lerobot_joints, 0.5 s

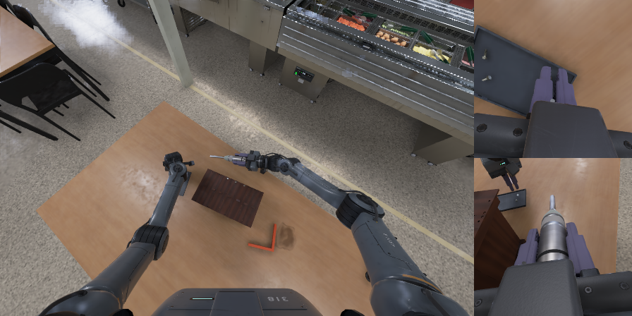R joints 39 26 -75 63 -19 26 33, 527 3 153, 25 90 -36, 96 -27 0, 34. L joints 15 7 -10 61 35 -76 68, 483 364 41, -2 31 -95, 100 7 0, 8. Torso joints 589. Base. Head 0 68. Camera 217 0 937, 37 0 -93, 0 -100 0
{"right_j1.pos": 38.6, "right_j2.pos": 26.4, "right_j3.pos": -74.6, "right_j4.pos": 63.2, "right_j5.pos": -19.2, "right_j6.pos": 26.2, "right_j7.pos": 32.7, "right_grip.pos": 36, "left_j1.pos": 14.9, "left_j2.pos": 7.0, "left_j3.pos": -10.0, "left_j4.pos": 60.8, "left_j5.pos": 35.0, "left_j6.pos": -75.8, "left_j7.pos": 67.9, "left_grip.pos": 8, "t1.pos": 589.0, "forward.pos": 0.0, "left.pos": 0.0, "turn_left.pos": 0.0, "pan.pos": 0.1, "tilt.pos": 68.0}

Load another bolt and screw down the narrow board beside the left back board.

{"right_j1.pos": 38.6, "right_j2.pos": 26.4, "right_j3.pos": -74.6, "right_j4.pos": 63.2, "right_j5.pos": -19.1, "right_j6.pos": 26.4, "right_j7.pos": 32.7, "right_grip.pos": 0, "left_j1.pos": 16.2, "left_j2.pos": 5.4, "left_j3.pos": -8.0, "left_j4.pos": 55.1, "left_j5.pos": 32.8, "left_j6.pos": -71.0, "left_j7.pos": 69.1, "left_grip.pos": 9, "t1.pos": 589.1, "forward.pos": 0.0, "left.pos": 0.0, "turn_left.pos": 0.0, "pan.pos": 0.1, "tilt.pos": 68.0}
